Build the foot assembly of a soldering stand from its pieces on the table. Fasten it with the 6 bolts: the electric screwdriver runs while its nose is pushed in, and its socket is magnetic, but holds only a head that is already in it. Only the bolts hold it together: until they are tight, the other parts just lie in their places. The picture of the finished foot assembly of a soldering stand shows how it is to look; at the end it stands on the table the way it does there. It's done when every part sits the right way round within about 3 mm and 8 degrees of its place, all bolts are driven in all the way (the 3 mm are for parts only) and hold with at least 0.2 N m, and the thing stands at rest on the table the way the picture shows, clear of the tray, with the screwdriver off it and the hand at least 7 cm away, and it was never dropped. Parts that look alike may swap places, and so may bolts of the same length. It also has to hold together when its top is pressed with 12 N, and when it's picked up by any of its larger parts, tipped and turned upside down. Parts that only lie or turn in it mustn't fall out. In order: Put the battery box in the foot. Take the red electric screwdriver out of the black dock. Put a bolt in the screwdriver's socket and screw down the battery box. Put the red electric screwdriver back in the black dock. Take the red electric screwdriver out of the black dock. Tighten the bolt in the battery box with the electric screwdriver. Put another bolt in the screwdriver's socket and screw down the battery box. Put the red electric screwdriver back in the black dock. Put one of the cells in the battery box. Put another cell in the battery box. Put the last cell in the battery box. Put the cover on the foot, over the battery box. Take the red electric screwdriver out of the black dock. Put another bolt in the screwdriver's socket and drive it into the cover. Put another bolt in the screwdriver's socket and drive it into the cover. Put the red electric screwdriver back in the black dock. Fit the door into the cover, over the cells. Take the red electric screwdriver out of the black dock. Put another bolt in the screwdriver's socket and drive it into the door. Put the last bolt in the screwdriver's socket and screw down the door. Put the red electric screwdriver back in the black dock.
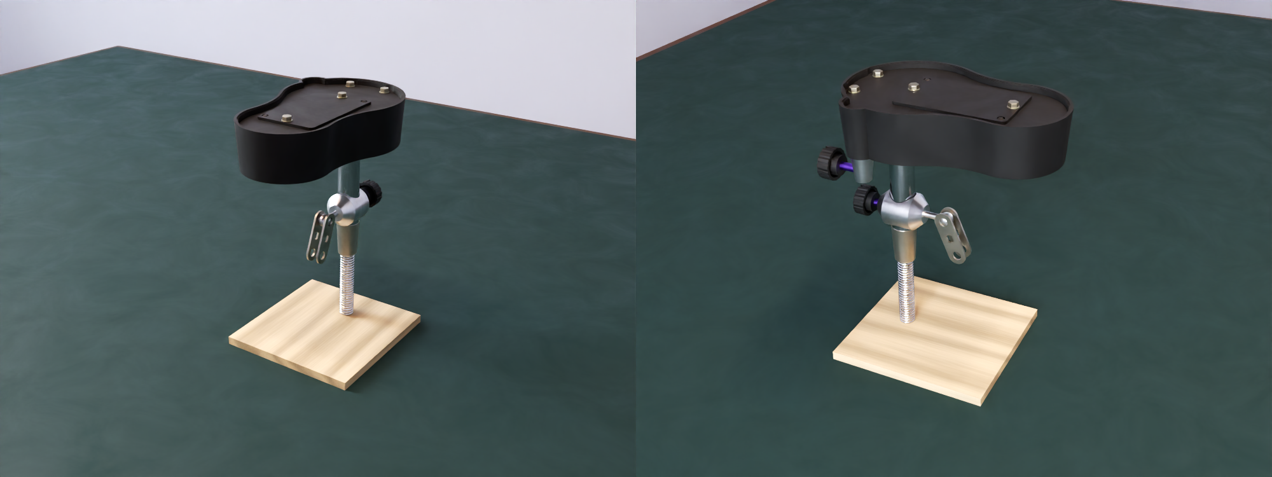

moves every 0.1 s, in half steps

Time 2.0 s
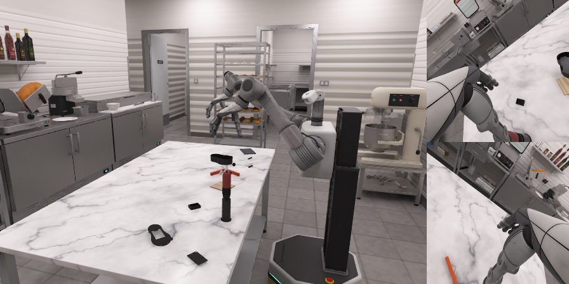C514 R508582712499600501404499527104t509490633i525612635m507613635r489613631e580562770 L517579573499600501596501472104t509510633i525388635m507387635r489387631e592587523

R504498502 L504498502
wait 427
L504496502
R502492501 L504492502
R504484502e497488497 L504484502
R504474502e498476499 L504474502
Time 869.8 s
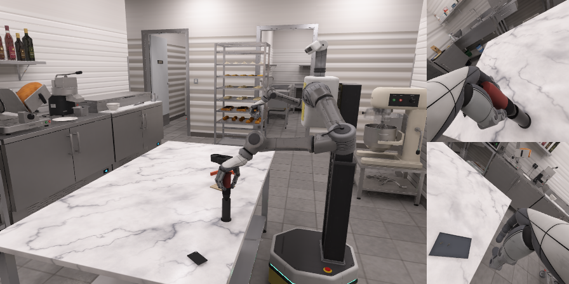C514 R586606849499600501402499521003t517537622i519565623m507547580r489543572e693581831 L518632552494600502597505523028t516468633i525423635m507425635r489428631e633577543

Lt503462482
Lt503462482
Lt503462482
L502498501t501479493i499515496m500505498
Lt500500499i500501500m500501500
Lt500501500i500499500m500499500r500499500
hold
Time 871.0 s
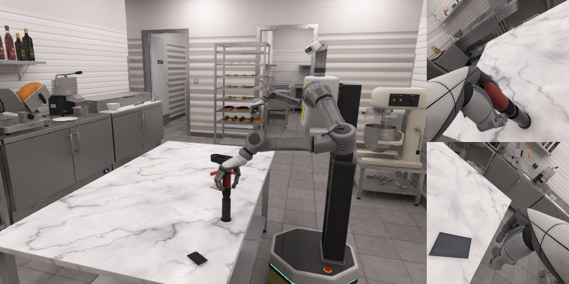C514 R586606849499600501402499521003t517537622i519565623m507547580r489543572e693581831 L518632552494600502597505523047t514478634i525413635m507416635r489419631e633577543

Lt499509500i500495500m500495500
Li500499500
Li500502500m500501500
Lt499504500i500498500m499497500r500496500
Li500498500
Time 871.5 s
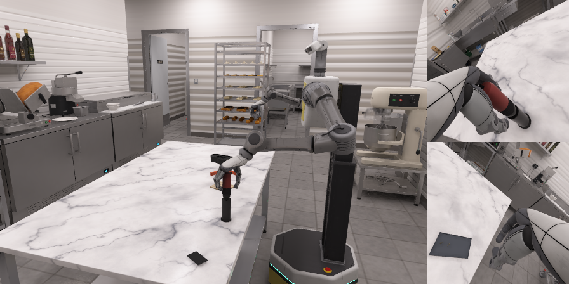C514 R586606849499600501402499521003t517537622i519565623m507547580r489543572e693581831 L518632552494600502597505523059t513486634i525410635m506412635r489411631e633577543

Li500499500
Li500501500m500499500
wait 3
L503498499
L503492499
L503480499
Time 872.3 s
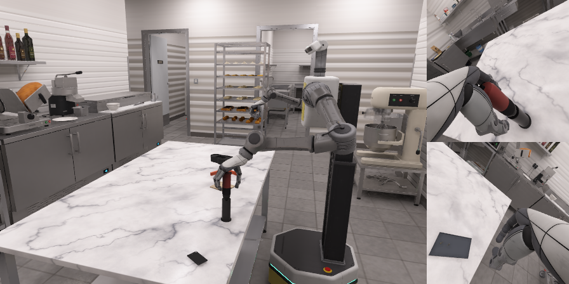C514 R586606849499600501402499521003t517537622i519565623m507547580r489543572e693581831 L518631552494600502597505523062t512488634i525410635m506410635r489410631e633577543

L503458499e498466486
L502434501
L502414501
L500400500
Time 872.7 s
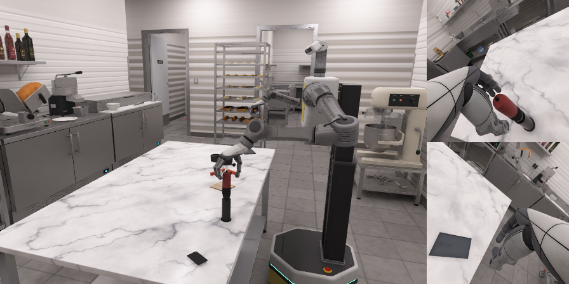C514 R586606849499600501402499521003t517537622i519565623m507547580r489543572e693581831 L518616552494600502597506523062t512488634i525410635m506410635r489410631e633568540

L500406500501500498500
L501424503
L501450503
L502476501
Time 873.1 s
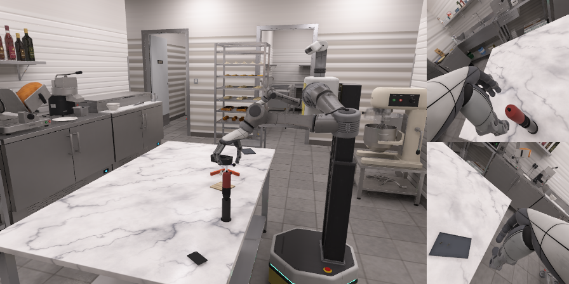C514 R586606849499600501402499521003t517537622i519565623m507547580r489543572e693581831 L518603553494600502597505523062t512488634i525410635m506410635r489410631e632560538

hold
hold
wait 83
B500503500
B500513500
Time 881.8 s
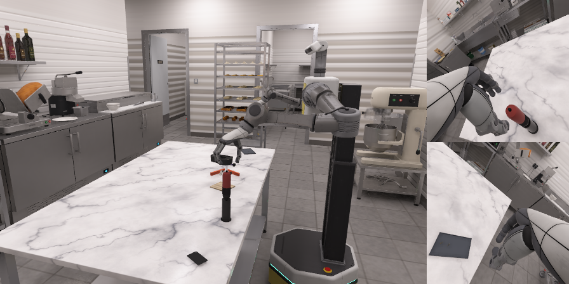C514 R586606849499600501402499521003t517537622i519565623m507547580r489543572e693581830 L518602552494600502597505523062t512488634i525410635m506410635r489410631e632559537

B500528500
B501543500
B501553500
B501558500
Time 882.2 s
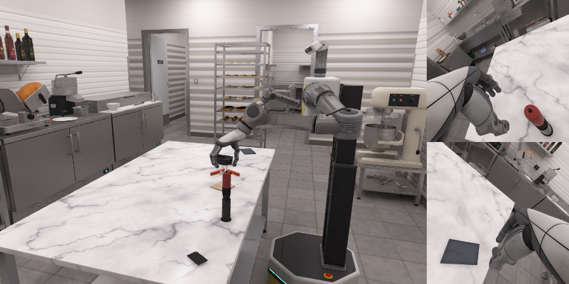C514 R581606833499600501402499521003t517537622i519565623m507547580r489543572e688581815 L514602537494600502597505523062t512488634i525410635m506410635r489410631e627559522

B501557500
B501551500
B500540500
B500525500
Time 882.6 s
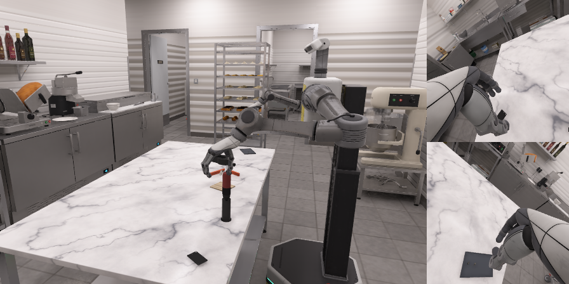C514 R575605812499600501402499521003t517537622i519565623m507547580r489543572e682581795 L507603516495600503597505523062t512488634i525410635m506410635r489410631e621559501

hold
hold
hold
hold
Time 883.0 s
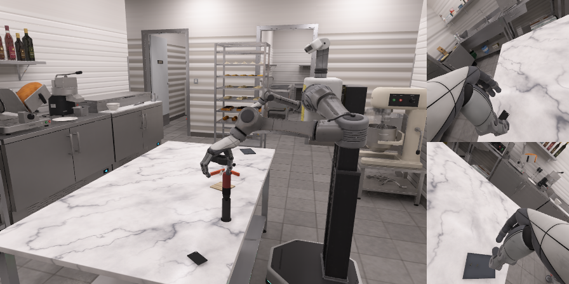C514 R575606811499600501402499521003t517537622i519565623m507547580r489543572e681582792 L507602515494600502597505523062t512488634i525410635m506410635r489410631e620559499

hold
hold
hold
hold
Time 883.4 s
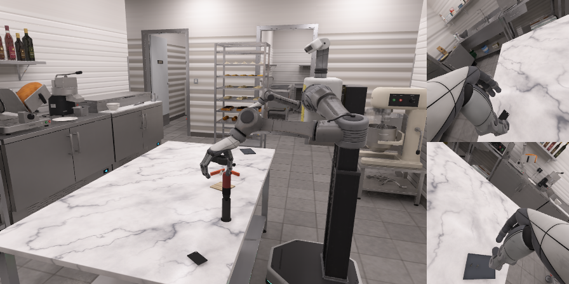C514 R574606810499600501402499521003t517537622i519565623m507547580r489543572e681581792 L507603514495600503597505523062t512488634i525410635m506410635r489410631e620559499

hold
hold
hold
hold
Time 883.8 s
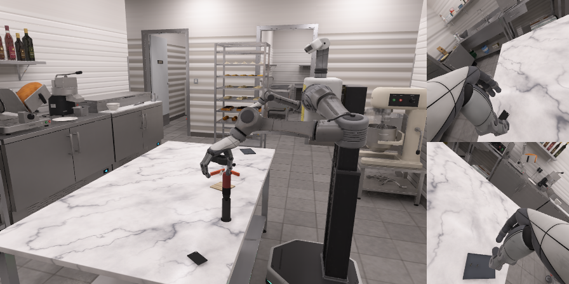C514 R575606811499600501402499521003t517537622i519565623m507547580r489543572e681581792 L507602514494600502597505523062t512488634i525410635m506410635r489410631e620559499

hold
hold
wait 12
Lt499503501i498495501m500508497r500503500
Lt498511501i496488501m499527485r499522492
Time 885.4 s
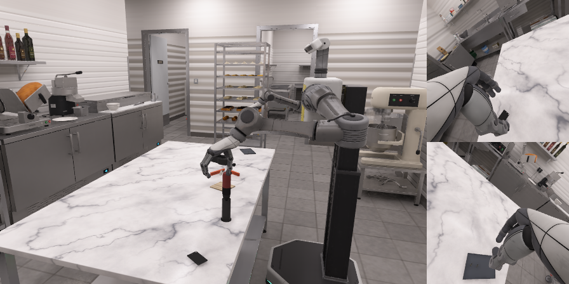C514 R574606810499600501402499521003t517537622i519565623m507547580r489543572e681581792 L507603514494600502597505523063t512490634i524406636m506416633r489412631e620559499

Lt497517500i493483499m500538465r499540473
Lt497517499i493484498m501529457r500540450
Lm502514464r500520455
Lt499505499r501505472
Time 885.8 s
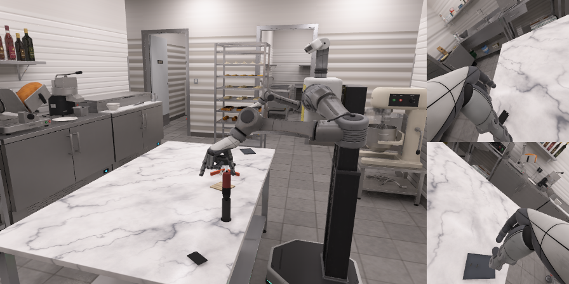C514 R575606810499600501402499521003t517537622i519565623m507547580r489543572e681581792 L507603514494600502597505523073t509509633i516388634m507452584r488456578e620559499

hold
Lm500500498r501501495
hold
hold
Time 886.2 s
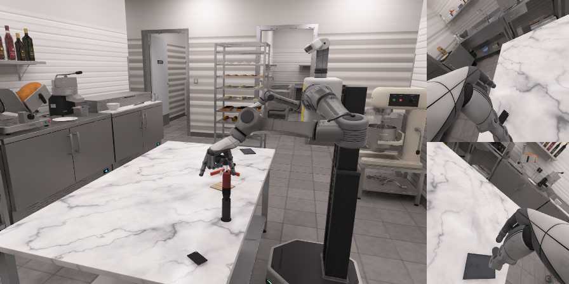C514 R574606810499600501402499521003t517537622i519565623m507547580r489543572e681581792 L507603514494600502597505523074t509510633i516388634m507453581r489457571e620559499

L502496496t500497501i500503501
L499492487502498501500
L495490472505494502500t500496501i500506501
L490494454509490504500t501496500i500506500
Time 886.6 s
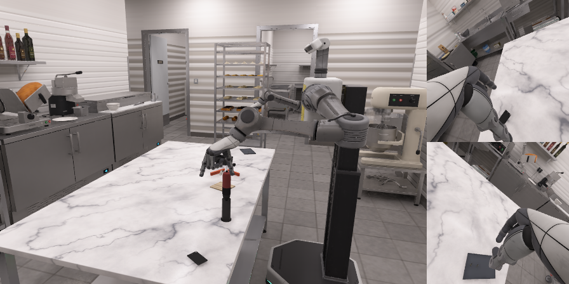C514 R575606811499600501402499521003t517537622i519565623m507547580r489543572e681581792 L506601510493600505596505526067t509506634i516394636m507453581r489457571e620559499

L487504441511488505500t501494500i500508500
L482520433513486506500t501493500i500508500
L481540430513484506500t501491500i500509499
L483556431512484508500t502490498i500510495
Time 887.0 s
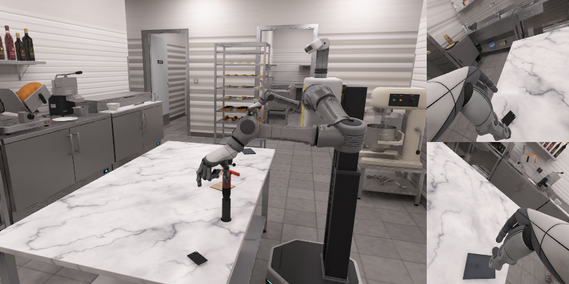C514 R575606810499600501402499521003t517537622i519565623m507547580r489543572e681582792 L501607497489598514593505536051t511496634i516405635m507453581r489457571e619563500

L486568434512486508500t502490495i500510492
L490574440512486508500t502491492i500510490
L491578448512484508500t502491491i500504495
L493580453512484508500t501496495i500504497
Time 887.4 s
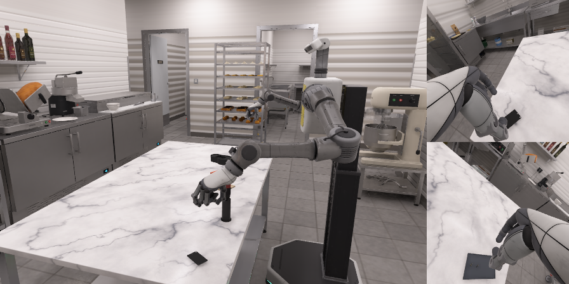C514 R574606810499600501402499521003t517537622i519565623m507547580r489543572e681581792 L498623485483596522589505546033t514483625i516416625m507453581r489457571e616572503

L494584460512484508500t501497496
L494586464512484508500t500498498
L496590470513484506500
L496592474511486505500t500496503i501505499m500500499
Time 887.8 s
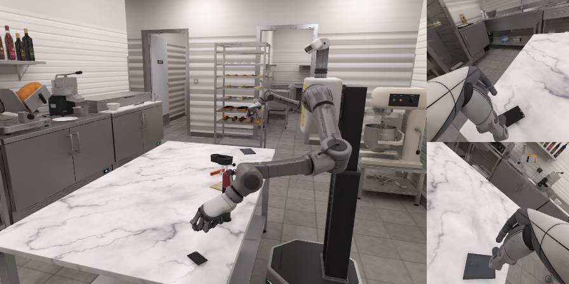C514 R574606810499600501402499521003t517537622i519565623m507547580r489543572e681581792 L497642478477593529583503556029t514481622i516419624m507453581r489457571e612584508

L498590479510486507500t501487499i502513496m500500496r500500497
L500582485510486507500t500500499i500499500m500501500r500500501
L500572489509488504500i499494501m500500501r500500501
L502558495507490503500t499506500
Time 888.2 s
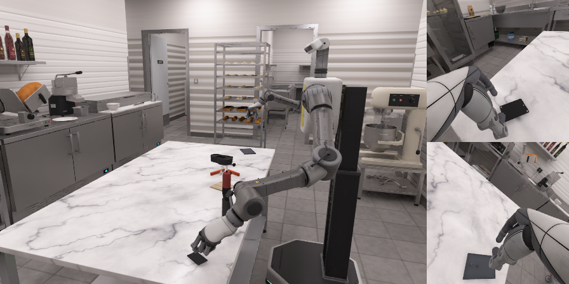C514 R574606810499600501402499521003t517537622i519565623m507547580r489543572e681581792 L496658475471589534578501563027t515479622i517420623m507453580r489457571e606593513

L503544497505492504500
L503528499501494503500
L500516500
L500504500500498500500
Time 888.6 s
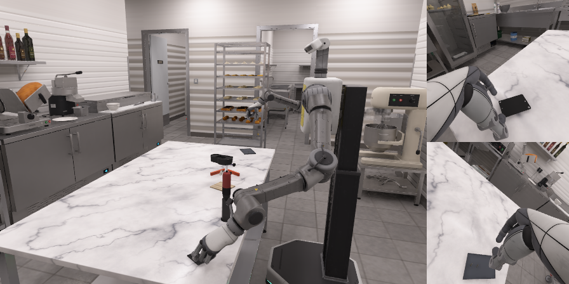C514 R575606810499600501402499521003t517537622i519565623m507547580r489543572e681581792 L496664474468588535576501566028t515480622i516419623m507453580r489457571e604597516

hold
hold
hold
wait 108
L499500502
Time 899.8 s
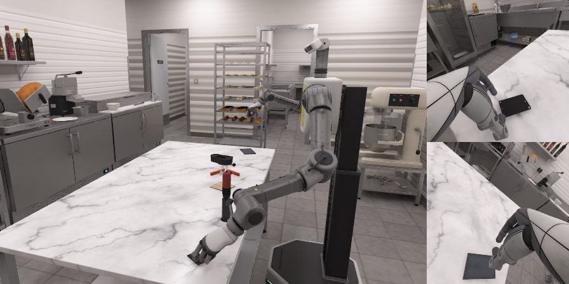C514 R574606810499600501402499521003t517537622i519565623m507547580r489543572e681581792 L496664474468588535575501566028t515480622i516419623m507453580r489457571e603597516

L492506507
L485514513500502500500
L478520519
L479524521
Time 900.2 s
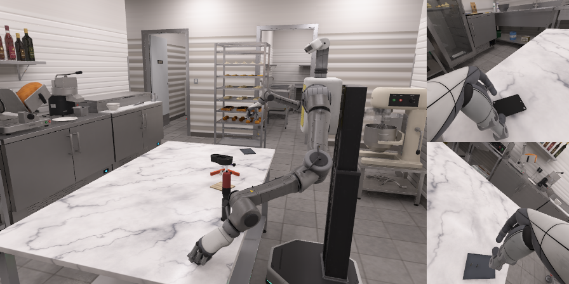C514 R574606810499600501402499521003t517537622i519565623m507547580r489543572e681581792 L492668477469588535576501565028t515480622i516419623m507453580r489457571e600598518

L485522518
L491516511500500500500
L495510506
hold
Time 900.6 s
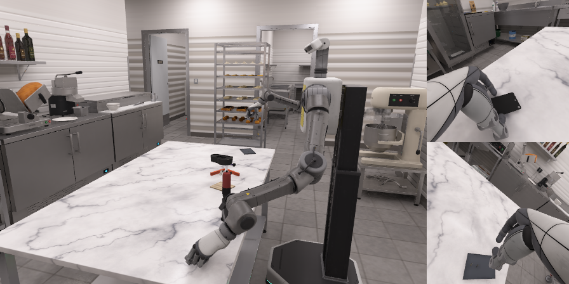C514 R574606810499600501402499521003t517537622i519565623m507547580r489543572e681581792 L490671480469588535576501565028t515480622i516419623m507453580r489457571e596600521

L502500501
hold
Lt500496500i500503500
Lt501495500i501505500
Lt501495500
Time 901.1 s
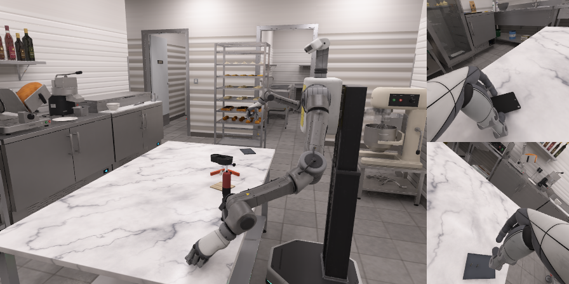C514 R574606810499600501402499521003t517537622i519565623m507547580r489543572e681581792 L490671480469588535576501565023t515477623i517422623m507453580r489457571e596600521

Lt500500499i500501500
Lt500498499i500503499m500500499r500500499
Lt500497499m500500496r500500497
Lt500496500i500504499
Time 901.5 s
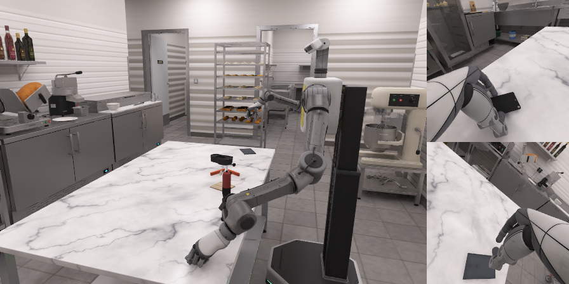C514 R574606810499600501402499521003t517537622i519565623m507547580r489543572e681581792 L490671480469588535576501565022t515476622i517423623m507453577r489457569e596600521

Lt500496500m500500497r500500497
Lt500496500m500500497r500500497
Li500503500m500500497r500500497
Lm500500497r500499498
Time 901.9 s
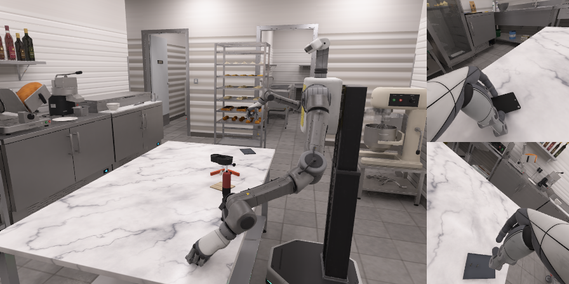C514 R575606810499600501402499521003t517537622i519565623m507547580r489543572e681581792 L490671480469588535576501565020t516475622i517424623m507453574r489457565e596600521

Lm500500498r500499498
L502502501t500496499
Lt500496499m500500499r500499499
Lt500496499
hold
L503500499
hold
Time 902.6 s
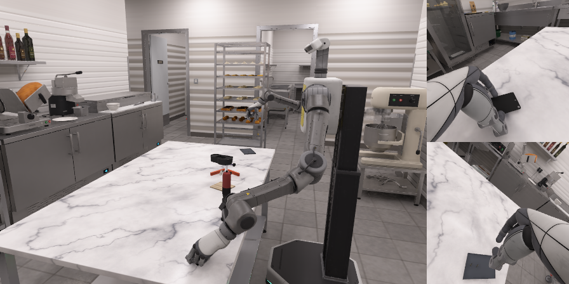C514 R575606810499600501402499521003t517537622i519565623m507547580r489543572e681581792 L490671480469588535576501565020t516475622i517424623m507453572r489455564e596600521

hold
hold
L502498501
hold
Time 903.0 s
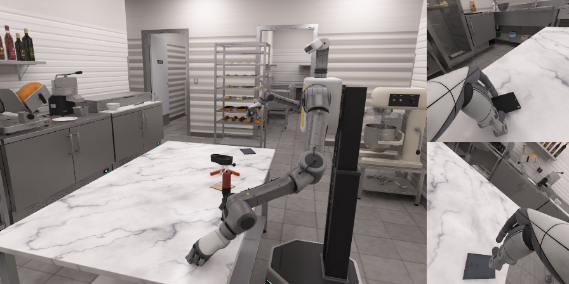C514 R575606810499600501402499521003t517537622i519565623m507547580r489543572e681581792 L490671480469588535576501565020t516475622i517424623m507453572r489455564e596600521

Li501504499
Lt500497500
L502496501
hold
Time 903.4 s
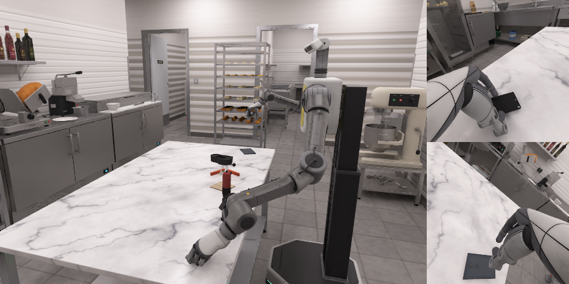C514 R574606810499600501402499521003t517537622i519565623m507547580r489543572e681581792 L490671480469588535576501565020t515475622i518425623m507453572r489455564e597600521

L503494499t500495499i500504499
L503492499
L500486500
L499480502t500496499
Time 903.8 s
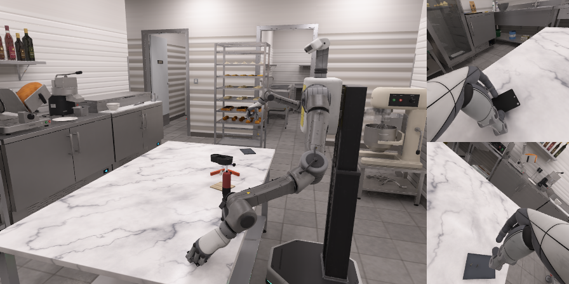C514 R574606810499600501402499521003t517537622i519565623m507547580r489543572e681581792 L490670480469588535576501565018t516473622i517426623m507453572r489455564e597600520

L500462504496498498500t500496499i500504499
L501444507494498495500t500496499
L498428514489498491500t500496499
L493418525484496486500t500501501i500498501m500501508r500502507
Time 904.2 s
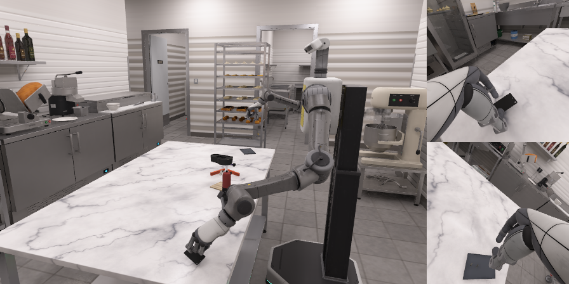C514 R575606810499600501402499521003t517537622i519565623m507547580r489543572e681581792 L490659481472591531575501566013t516470621i518429623m507453572r489455564e602597517

L491412535481494485500e508476482
L503516493505502504500m500500507r500501506e497504503
Lt500501500
hold
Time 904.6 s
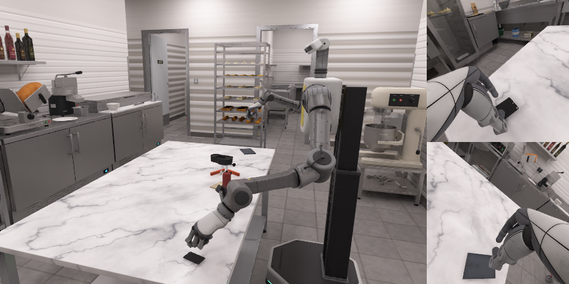C514 R574606811499600501402499521003t517537622i519565623m507547580r489543572e681582793 L490658482473592529575501567017t516472623i518426624m507453580r489457571e602597517

hold
hold
hold
hold
